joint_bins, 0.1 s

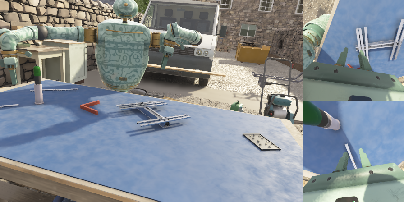R joints 102 69 -98 57 -110 98 -145, 517 -593 142, 7 9 -99, 97 21 9, 34. L joints 111 46 -89 102 -109 111 104, 490 187 250, -7 -16 -98, 99 -13 -5, 34. Torso joints 258. Base. Camera 1743 -206 457, -92 25 -31, 23 97 9

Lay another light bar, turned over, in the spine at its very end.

119 128 126 127 120 108 136 80 128 128 128 128 128 128 128 78 128 128 128 128
